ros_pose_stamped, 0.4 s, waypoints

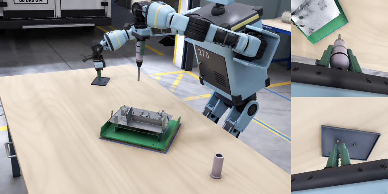R 526 -568 790, -9 2 -100, -21 -98 0, 7. L 498 -60 1108, -2 0 -100, 1 -100 0, 36. Base. Camera 1226 1378 1546, -44 -81 -39, -89 45 6
right_pose: {position: {x: 0.5262, y: -0.5685, z: 0.7904}, orientation: {x: -0.994, y: 0.105, z: 0.043, w: 0.003}}
right_gripper: {position: 0.0071}
left_pose: {position: {x: 0.4981, y: -0.0601, z: 1.1075}, orientation: {x: -1.000, y: -0.007, z: 0.010, w: 0.002}}
left_gripper: {position: 0.0358}
base: {forward: 0.0000, left: 0.0000, turn_left: 0.000}

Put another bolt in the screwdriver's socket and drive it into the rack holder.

right_pose: {position: {x: 0.4857, y: -0.5555, z: 0.7950}, orientation: {x: -0.990, y: 0.042, z: 0.132, w: 0.007}}
right_gripper: {position: 0.0085}
left_pose: {position: {x: 0.4979, y: -0.0600, z: 1.1087}, orientation: {x: -1.000, y: -0.006, z: 0.010, w: 0.003}}
left_gripper: {position: 0.0000}
